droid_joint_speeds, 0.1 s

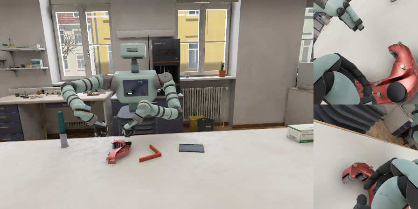R joints 83 58 -86 80 157 -87 -73, 490 -192 104, 0 -1 -100, -58 82 -1, 4, tips 15 27 90, 15 52 92, 5 36 62. L joints 51 18 -37 95 79 -91 21, 478 -38 86, -8 -3 -100, -42 91 0, 0, tips 15 -34 90, 16 -46 91, 6 -37 57. Torso joints 221. Base. Camera 1517 77 515, -97 5 -22, 6 100 -3

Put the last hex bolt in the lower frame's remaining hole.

[0.00, 0.00, 0.00, 0.00, 0.00, 0.00, 0.00, 0.95, 0.000, 0.000, 0.000, 0.000, 0.000, 0.000, 0.000, 0.000, 0.000, 0.05, 0.03, -0.06, 0.01, -0.18, 0.08, -0.41, 1.00, 0.000, 0.000, 0.000, 0.000, 0.000, 0.000, 0.000, 0.000, 0.000, 0.000, 0.000, 0.000, 0.00]
